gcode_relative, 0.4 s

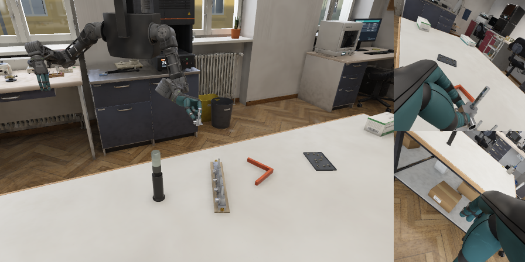R 440 -331 233, 0 0 -100, 70 72 0, 96, tips 15 -12 123, 21 106 124, 4 106 125, -13 107 122. L 576 599 223, 72 46 -52, 54 -84 0, 3, tips 16 -33 124, 16 -56 126, 6 -45 63, -10 -43 56. Base. Camera 1560 868 685, -86 -23 -46, -27 96 1

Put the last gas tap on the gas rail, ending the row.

T2 G91 G1 X2.6 Y6.1 Z-10.2 A-0.1 B-0.2 C-1.0 S0.0
M100 (base) -0.3 -0.4 0.0
